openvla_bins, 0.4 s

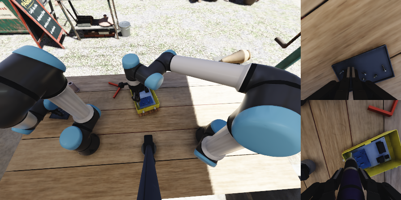R -87 -30 733, 0 50 87, 9 -86 50, 44. L -694 109 868, -1 51 86, -89 -39 22, 2. Camera 847, 0 -50 -87

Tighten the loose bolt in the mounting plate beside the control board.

129 131 133 128 128 128 104 128 128 128 128 128 128 0
